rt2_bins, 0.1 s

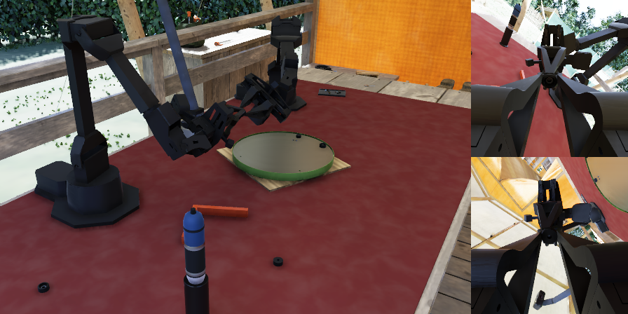R 309 -213 213, 9 99 13, -55 16 -82, 19. L 314 -192 214, -9 -99 -13, -84 1 55, 20. Camera 879 -1085 589, -50 75 -43, 83 55 0

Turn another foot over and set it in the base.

0 128 128 128 128 128 128 122 128 128 128 128 128 128 185
